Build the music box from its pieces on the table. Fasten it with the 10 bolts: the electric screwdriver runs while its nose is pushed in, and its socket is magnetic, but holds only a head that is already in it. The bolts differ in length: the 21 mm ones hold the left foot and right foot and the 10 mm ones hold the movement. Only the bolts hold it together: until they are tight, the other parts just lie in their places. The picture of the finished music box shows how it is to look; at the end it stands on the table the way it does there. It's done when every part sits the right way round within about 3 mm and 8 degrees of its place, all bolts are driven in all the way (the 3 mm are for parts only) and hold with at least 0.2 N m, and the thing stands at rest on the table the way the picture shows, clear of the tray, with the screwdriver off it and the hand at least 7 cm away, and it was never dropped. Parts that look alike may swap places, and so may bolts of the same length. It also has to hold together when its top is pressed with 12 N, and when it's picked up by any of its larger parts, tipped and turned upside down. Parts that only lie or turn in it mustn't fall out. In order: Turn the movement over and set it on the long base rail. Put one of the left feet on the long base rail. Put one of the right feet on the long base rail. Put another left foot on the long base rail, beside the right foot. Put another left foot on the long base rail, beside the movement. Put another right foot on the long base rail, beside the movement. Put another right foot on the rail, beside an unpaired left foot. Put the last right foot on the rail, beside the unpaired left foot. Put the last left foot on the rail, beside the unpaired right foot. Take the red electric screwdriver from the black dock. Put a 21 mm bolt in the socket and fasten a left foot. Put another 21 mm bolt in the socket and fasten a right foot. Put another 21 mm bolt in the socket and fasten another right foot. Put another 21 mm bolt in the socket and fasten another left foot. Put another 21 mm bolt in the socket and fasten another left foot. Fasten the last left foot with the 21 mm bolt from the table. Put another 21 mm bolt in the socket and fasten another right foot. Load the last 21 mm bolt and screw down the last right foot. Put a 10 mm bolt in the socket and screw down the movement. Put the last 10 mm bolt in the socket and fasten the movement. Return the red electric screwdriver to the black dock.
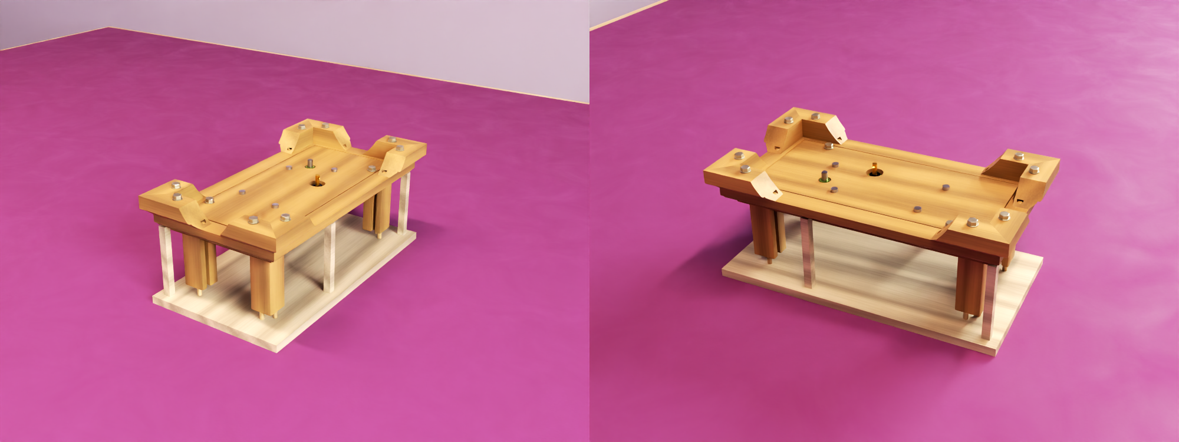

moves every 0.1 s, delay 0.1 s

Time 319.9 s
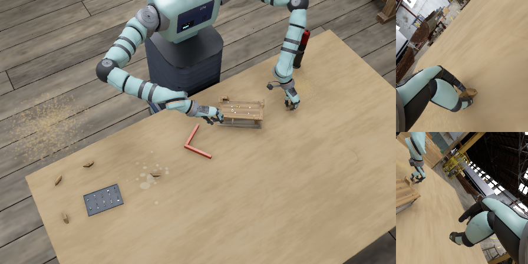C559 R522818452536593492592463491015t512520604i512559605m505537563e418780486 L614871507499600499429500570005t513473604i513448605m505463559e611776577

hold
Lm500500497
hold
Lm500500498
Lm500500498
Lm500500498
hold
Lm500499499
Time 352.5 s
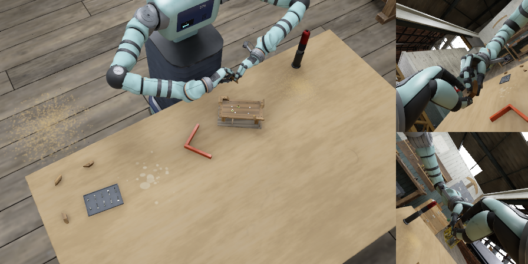C559 R539811503573563528550424542003t513528604i513549605m506538552e427785483 L545812501447570452530568567005t512473604i513448605m506462553e619791596

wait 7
Rt500509497
hold
hold
Rt500508497
hold
hold
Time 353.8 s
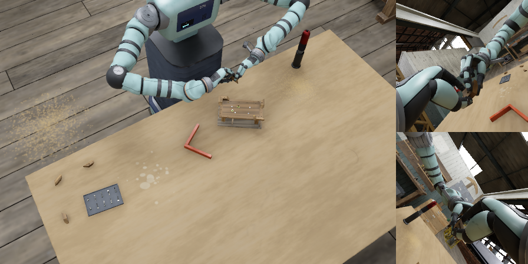C559 R539811503573563528550424542003t513528604i513549605m506538552e427785483 L545811501447570452530568567005t512473604i513448605m506462553e619791596

hold
hold
hold
hold
hold
Lt501491497
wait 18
Rt499508498
hold
hold
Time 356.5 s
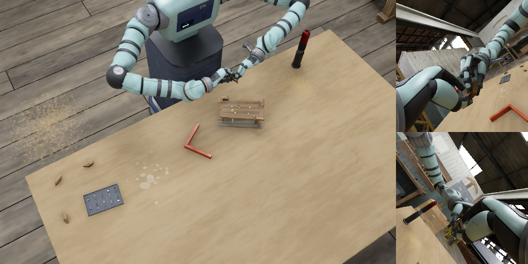C559 R539811503573563528549424542003t513528604i513549604m506538552e427785483 L545812501447570452530568567005t512473604i513448605m506462553e619791596

hold
Rt500509497
hold
hold
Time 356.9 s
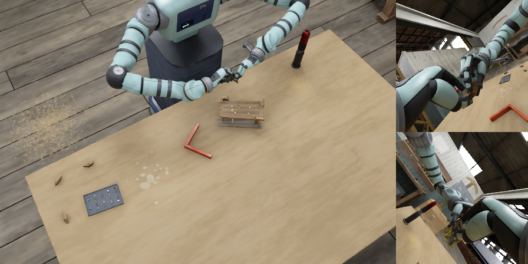C559 R539811503573563528550424542003t513528604i513549604m506538552e427785483 L545811501447570452530568567005t512473604i513448605m506462553e619791596

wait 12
Rt501508498
hold
hold
Rt500509497
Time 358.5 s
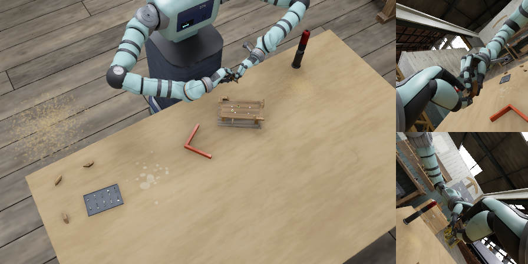C559 R539811503573563528550424542003t513528604i513549604m506538552e427785483 L545812501447570452530568567005t512473604i513448605m506462553e619791596

hold
hold
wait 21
Li502510497
hold
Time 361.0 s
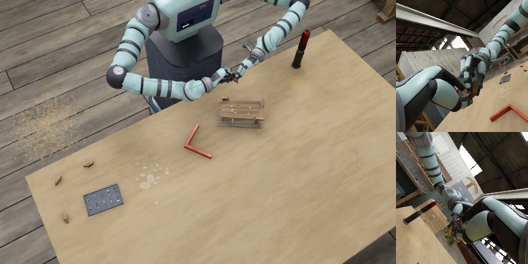C559 R539811503573563528550424542003t513528604i513549604m506538552e427785483 L545811501447570452530568567005t512473604i513448605m506462553e619791596

hold
hold
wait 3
Lt501491498
Rt500505499i501495499
